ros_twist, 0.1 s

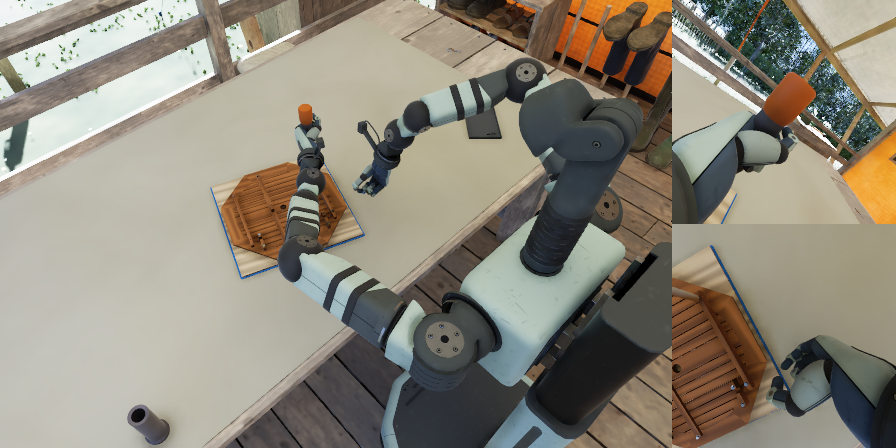R 533 -28 70, 20 82 -54, 5 -56 -83, 6, tips 14 26 90, 15 53 92, 5 37 62, -8 34 55. L 708 -67 176, 24 -97 5, -97 -24 0, 0, tips 30 -53 86, 17 -31 58, 4 -30 57, -8 -29 51. Base. Camera -74 531 994, 48 -39 -79, -66 -75 -4

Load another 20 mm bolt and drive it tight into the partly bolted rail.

right_twist: {linear: {x: 0.000, y: 0.000, z: 0.000}, angular: {x: 0.00, y: 0.00, z: 0.00}}
right_gripper: {position: 0.006}
right_thumb: {thumb_x: 0.000, thumb_y: 0.000, thumb_z: 0.000}
right_index: {index_x: 0.000, index_y: 0.000, index_z: 0.000}
right_middle: {middle_x: 0.000, middle_y: 0.000, middle_z: 0.000}
right_ring: {ring_x: 0.000, ring_y: 0.000, ring_z: 0.000}
left_twist: {linear: {x: -0.001, y: 0.001, z: -0.006}, angular: {x: 0.00, y: 0.00, z: 0.00}}
left_gripper: {position: 0.001}
left_thumb: {thumb_x: 0.000, thumb_y: 0.000, thumb_z: 0.000}
left_index: {index_x: 0.000, index_y: 0.000, index_z: 0.000}
left_middle: {middle_x: 0.000, middle_y: 0.000, middle_z: 0.000}
left_ring: {ring_x: 0.000, ring_y: 0.000, ring_z: 0.000}
cmd_vel: {linear: {x: 0.000, y: 0.000}, angular: {z: 0.00}}
